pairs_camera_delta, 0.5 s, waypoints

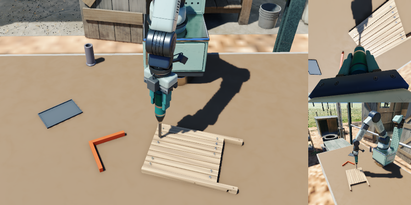R 20 -1 1075, 0 74 67, 76 43 -48, 37. Camera 915, 0 -74 -67

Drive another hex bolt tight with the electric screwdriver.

position x=+0 y=+6 z=+4 rotation rx=+0.5 ry=+0.0 rz=+0.0 grip=-37
